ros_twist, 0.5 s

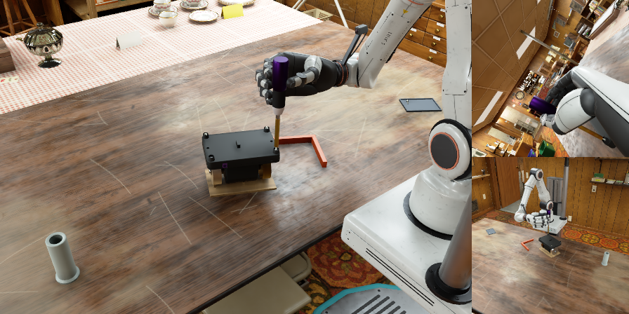R 411 187 304, -49 86 16, 87 50 1, 28, tips 21 40 177, 30 89 178, 6 89 178, -18 86 172, -39 86 155. Camera -271 785 766, 66 -46 -60, -58 -82 0

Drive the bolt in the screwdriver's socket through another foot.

twist: {linear: {x: 0.001, y: 0.000, z: -0.008}, angular: {x: 0.00, y: 0.00, z: 0.00}}
gripper: {position: 0.013}
thumb: {thumb_x: 0.000, thumb_y: 0.000, thumb_z: 0.000}
index: {index_x: 0.000, index_y: 0.000, index_z: 0.000}
middle: {middle_x: 0.000, middle_y: 0.000, middle_z: 0.000}
ring: {ring_x: 0.000, ring_y: 0.000, ring_z: 0.000}
little: {little_x: 0.000, little_y: 0.000, little_z: 0.000}
